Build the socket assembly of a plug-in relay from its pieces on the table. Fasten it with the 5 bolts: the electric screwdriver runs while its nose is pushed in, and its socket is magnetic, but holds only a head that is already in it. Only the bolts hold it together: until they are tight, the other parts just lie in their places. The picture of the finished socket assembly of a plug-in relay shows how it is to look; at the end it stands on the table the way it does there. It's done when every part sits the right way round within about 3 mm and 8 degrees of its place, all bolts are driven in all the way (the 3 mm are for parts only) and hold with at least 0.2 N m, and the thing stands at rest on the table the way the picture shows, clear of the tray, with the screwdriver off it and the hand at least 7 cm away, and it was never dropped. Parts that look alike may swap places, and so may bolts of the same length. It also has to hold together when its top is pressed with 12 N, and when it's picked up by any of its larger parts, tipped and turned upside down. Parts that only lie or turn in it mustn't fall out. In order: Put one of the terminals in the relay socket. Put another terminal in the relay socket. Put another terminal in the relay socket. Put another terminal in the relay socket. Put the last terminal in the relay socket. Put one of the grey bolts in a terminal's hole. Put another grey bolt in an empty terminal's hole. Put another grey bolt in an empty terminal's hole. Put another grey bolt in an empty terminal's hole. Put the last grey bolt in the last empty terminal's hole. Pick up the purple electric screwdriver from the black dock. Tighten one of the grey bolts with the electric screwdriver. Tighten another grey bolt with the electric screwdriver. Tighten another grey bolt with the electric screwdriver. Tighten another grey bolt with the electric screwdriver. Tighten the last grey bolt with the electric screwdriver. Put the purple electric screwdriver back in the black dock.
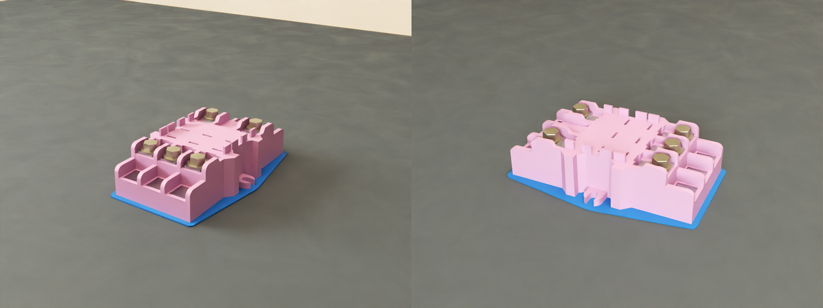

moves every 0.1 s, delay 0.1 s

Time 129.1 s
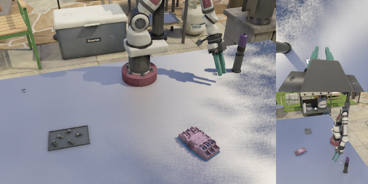C536 R595671522529588463429493430024

R512506526506495498500
R510506522505496498500
R507506516504497499500
R504506510
R501505504
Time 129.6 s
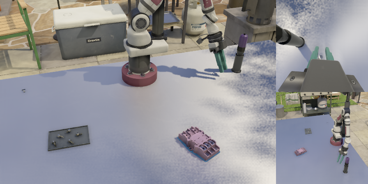C536 R599674533533590472434501425024

R500504501501499499500
R500502500
hold
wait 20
R500499500
R500498500
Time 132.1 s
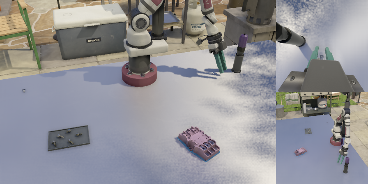C536 R600675534534590473434502425024

R501494497498501501500
R503489490496502501500
R504482482494502502500
R504476477492503504500
R501471472490505507500
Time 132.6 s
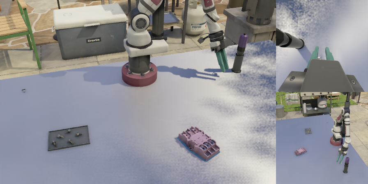C536 R601671530532589468433498426024

R496468468488506512500
R486467467490508520500
R472467470495510530500
R464479486506510538500
R465499509521507541500
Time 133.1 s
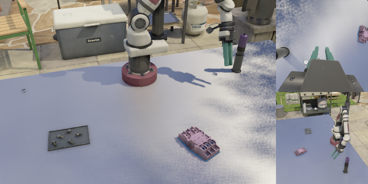C536 R596655515503588453430468436024

R476518529533505535500
R491531539538502525500
R503536539536501516500
R510536535533500509500
R513531530528500503500
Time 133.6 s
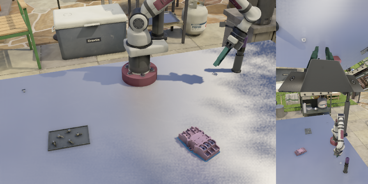C536 R587663527452588499446470421024

R513525524523500500500
R511520518517500498500
R508517512512500498500
R504513507507500499500
R502508503
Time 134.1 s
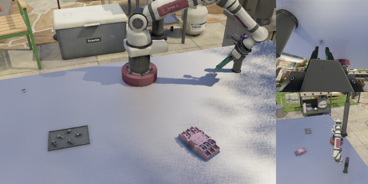C536 R592675539449580531448500415024

R500504501
hold
R500501499
hold
hold
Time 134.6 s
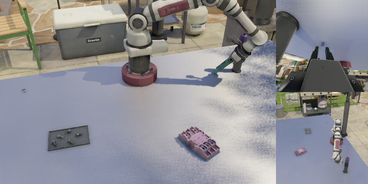C536 R592677539449580532447501415024

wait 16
R500501501500502500500
R499503501500503500500
R499505501500503500500
R500507500500502499500
R500508500
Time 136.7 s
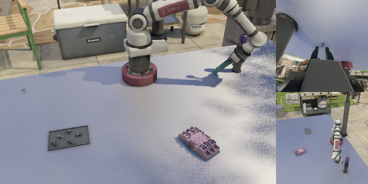C536 R592678539450580533445501417024

R500508500
R500506500
R500504500
hold
hold
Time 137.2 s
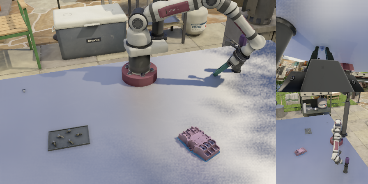C536 R592681539451580534444501417024

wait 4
R500501500500500500497
R500500500
hold
R500500501500500500497
hold
R500500500500500500497
hold
